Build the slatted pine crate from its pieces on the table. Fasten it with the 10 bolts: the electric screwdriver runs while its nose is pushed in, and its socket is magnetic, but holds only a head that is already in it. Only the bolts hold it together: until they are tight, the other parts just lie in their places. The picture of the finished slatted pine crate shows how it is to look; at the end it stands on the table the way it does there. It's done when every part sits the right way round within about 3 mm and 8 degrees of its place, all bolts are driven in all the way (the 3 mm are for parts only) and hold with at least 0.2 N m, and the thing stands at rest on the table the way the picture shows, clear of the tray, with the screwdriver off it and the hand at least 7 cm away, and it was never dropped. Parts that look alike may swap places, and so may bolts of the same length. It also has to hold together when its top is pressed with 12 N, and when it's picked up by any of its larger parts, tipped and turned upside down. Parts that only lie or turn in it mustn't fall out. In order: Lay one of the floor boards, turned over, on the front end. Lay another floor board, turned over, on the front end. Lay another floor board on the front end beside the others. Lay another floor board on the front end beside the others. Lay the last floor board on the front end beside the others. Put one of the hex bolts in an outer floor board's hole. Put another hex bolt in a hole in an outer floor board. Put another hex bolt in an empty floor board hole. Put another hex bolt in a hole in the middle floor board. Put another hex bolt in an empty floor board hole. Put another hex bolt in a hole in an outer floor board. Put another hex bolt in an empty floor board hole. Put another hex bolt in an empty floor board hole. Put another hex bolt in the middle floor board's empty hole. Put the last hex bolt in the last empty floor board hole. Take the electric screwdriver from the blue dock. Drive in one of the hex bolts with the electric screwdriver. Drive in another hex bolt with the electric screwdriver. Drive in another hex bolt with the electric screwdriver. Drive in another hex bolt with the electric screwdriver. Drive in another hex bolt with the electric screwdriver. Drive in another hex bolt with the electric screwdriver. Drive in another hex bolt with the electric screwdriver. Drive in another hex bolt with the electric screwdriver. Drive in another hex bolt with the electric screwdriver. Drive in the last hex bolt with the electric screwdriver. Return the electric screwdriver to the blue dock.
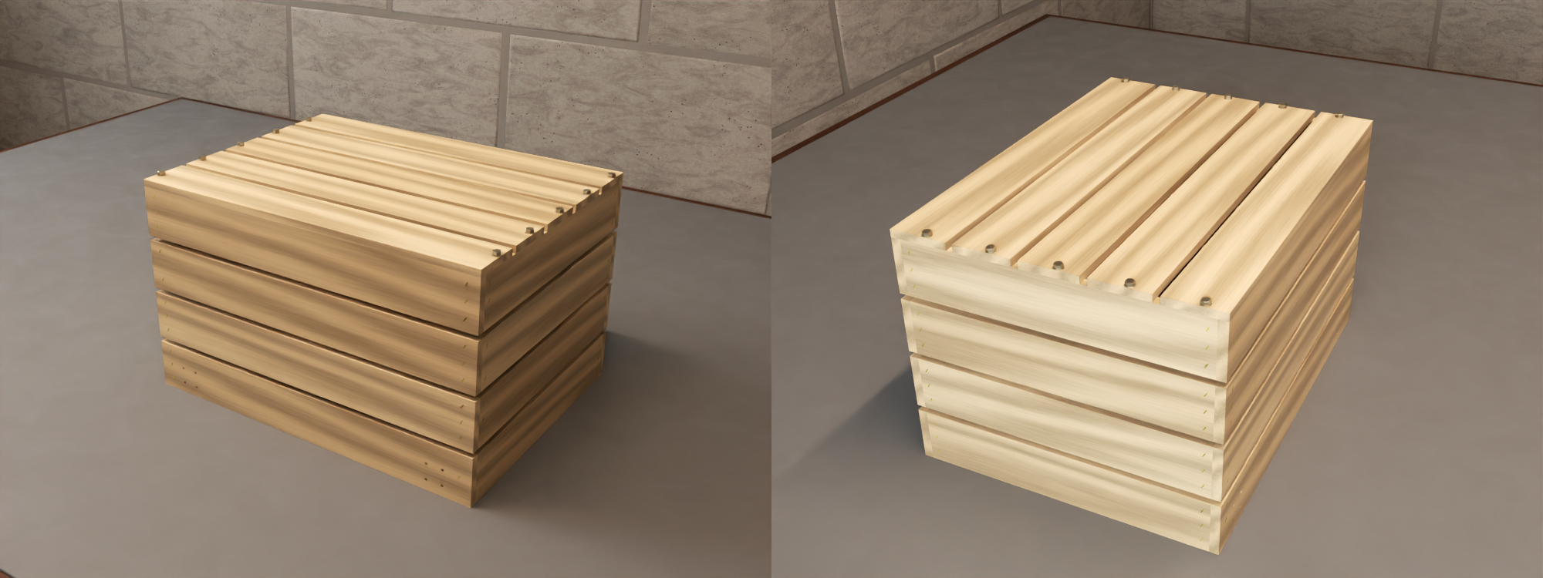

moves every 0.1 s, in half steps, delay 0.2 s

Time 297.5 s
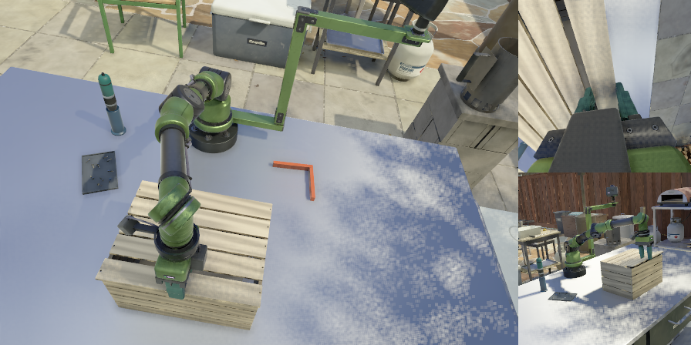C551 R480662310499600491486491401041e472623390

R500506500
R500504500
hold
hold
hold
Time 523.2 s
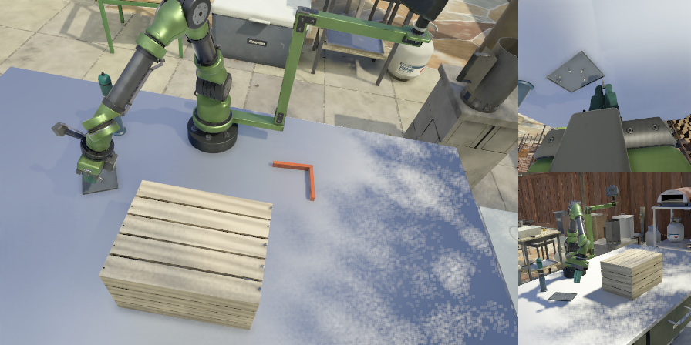C551 R412684385463593509491506401006e472587429

R546426445507486522500
R547426447504486523500
R549428450502486524500
R551428451502486524500
R555430450502486524500
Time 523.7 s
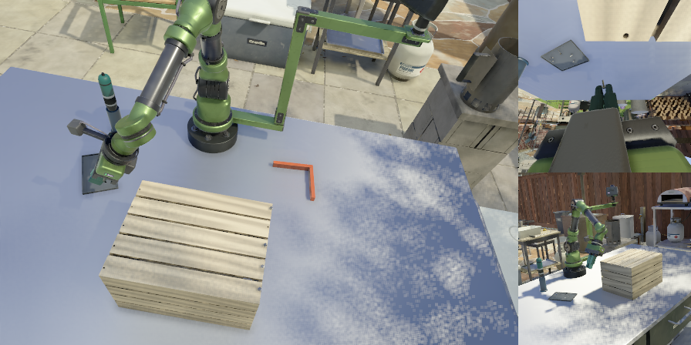C551 R424664370444582507502510401006e481584431

R559434450500484523500
R565446452500484523500
R569460451498484523500
R576476451495484524500
R584486452495484524500
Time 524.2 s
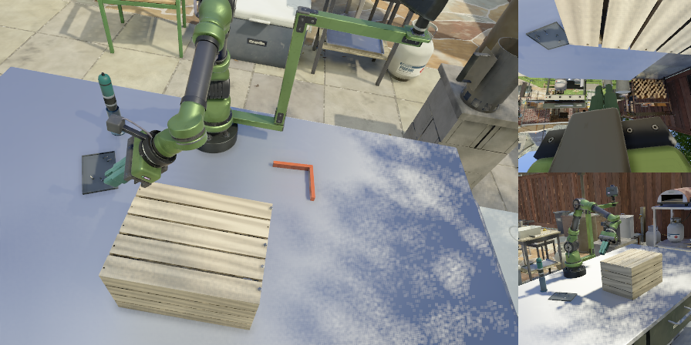C551 R440647357426568498514512402006e488584432

R588496454493484523500
R590502459492484522500
R593504462492484522500
R596506466492482522500
R597506470490482522500
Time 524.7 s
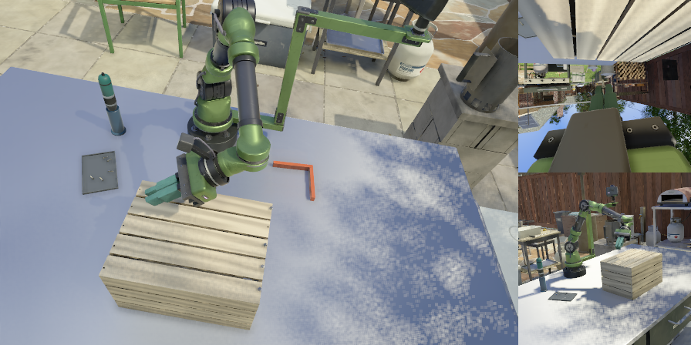C551 R464645345415550483526510404006e497588426

R600504473488482521500
R601504480486482520500
R602504485486482520500
R602502491487482519500
R600502495485480518500
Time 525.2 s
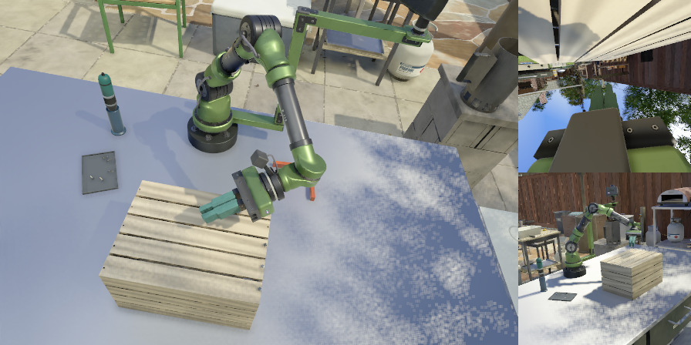C551 R491646337411529464540507408006e511594422

R599502499485480518500e542528496
R596506502485482518500e531528486
R585512502485484516500e524530481
R570518503487486512500e522530482
R550522504491490507500
